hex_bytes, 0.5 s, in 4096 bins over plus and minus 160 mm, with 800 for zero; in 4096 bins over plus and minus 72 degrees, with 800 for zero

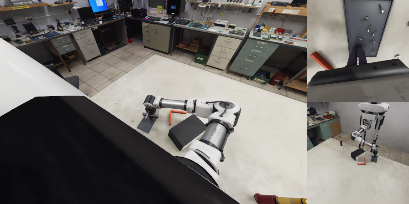R -14 687 412, 2 100 9, -98 0 22, 6. Base. Head 35 50. Camera 710, 0 77 64, 100 0 0

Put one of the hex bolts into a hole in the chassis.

7D26BA5BC70A8CF95FFFF800800800800800
